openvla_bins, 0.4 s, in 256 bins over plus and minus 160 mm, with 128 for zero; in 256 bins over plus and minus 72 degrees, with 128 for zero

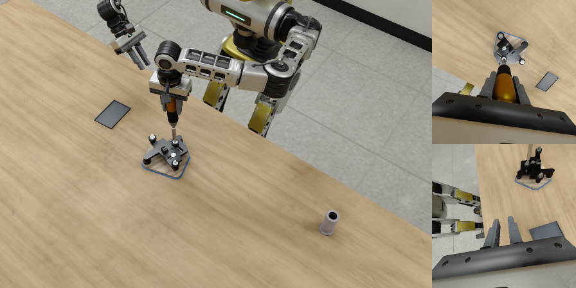R -247 -273 1508, 47 78 41, -61 63 -49, 18. L -131 -106 1316, -3 60 80, -96 -25 15, 33. Base. Camera 1228, 2 -60 -80

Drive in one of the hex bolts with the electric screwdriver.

128 128 128 128 128 128 41 128 131 132 128 128 128 54 128 128 128
